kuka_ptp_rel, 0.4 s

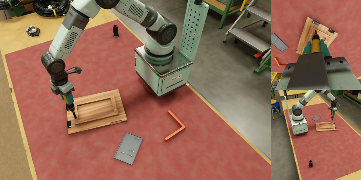R joints 2 43 5 93 -4 44 -16, 531 -12 955, 2 1 -100, 36 -93 0, 32. Camera 552 655 1690, -33 -57 -76, -86 51 -1

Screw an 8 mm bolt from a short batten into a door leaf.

PTP_REL {A1 -0.02, A2 0.22, A3 -0.02, A4 0.08, A5 -0.02, A6 -0.29, A7 0.02}
GRIP(0.0)
